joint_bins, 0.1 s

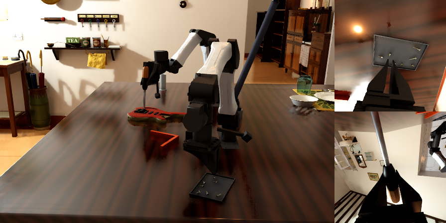R joints 28 10 128 -47 50 -4, 431 20 931, 37 93 -3, -93 37 -5, 29. L joints -69 24 92 63 91 -94, 152 674 807, -1 2 -100, 42 91 2, 10. Camera 263 1599 1262, 4 -96 -28, -100 -4 1

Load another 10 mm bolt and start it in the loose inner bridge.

128 128 128 128 128 128 65 128 128 133 126 128 118 33
